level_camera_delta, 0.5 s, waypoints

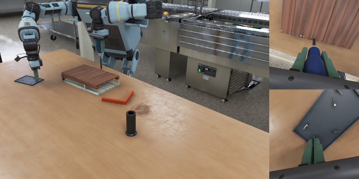R -594 594 1362, -1 100 0, -48 0 88, 3. L -206 428 1403, 0 100 0, -79 0 61, 34. Base. Camera 619, 0 44 90, 100 0 0

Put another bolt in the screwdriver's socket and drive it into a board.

R500500500500500500504 L500508499500500500486 B500500500
